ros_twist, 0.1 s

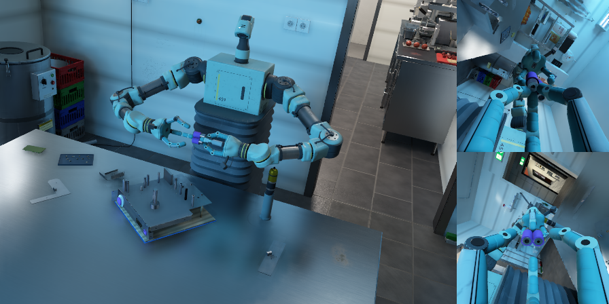R 459 -52 273, 4 100 3, -5 4 -100, 62, tips 0 -39 147, 34 19 147, -33 20 147. L 449 22 267, 0 -100 0, 87 0 50, 3, tips 0 15 146, 6 -8 144, -3 -2 141. Base. Camera 1908 573 1025, -85 -26 -46, -35 93 11

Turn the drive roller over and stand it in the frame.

right_twist: {linear: {x: 0.001, y: 0.064, z: -0.001}, angular: {x: 0.06, y: 0.07, z: -0.03}}
right_gripper: {position: 0.062}
right_thumb: {thumb_x: 0.000, thumb_y: 0.000, thumb_z: 0.000}
right_index: {index_x: 0.000, index_y: 0.000, index_z: 0.000}
right_middle: {middle_x: 0.000, middle_y: 0.000, middle_z: 0.000}
left_twist: {linear: {x: 0.000, y: 0.000, z: 0.000}, angular: {x: 0.00, y: 0.00, z: 0.00}}
left_gripper: {position: 0.000}
left_thumb: {thumb_x: 0.000, thumb_y: 0.000, thumb_z: 0.000}
left_index: {index_x: 0.000, index_y: 0.000, index_z: 0.000}
left_middle: {middle_x: 0.000, middle_y: 0.000, middle_z: 0.000}
cmd_vel: {linear: {x: 0.000, y: 0.000}, angular: {z: 0.00}}
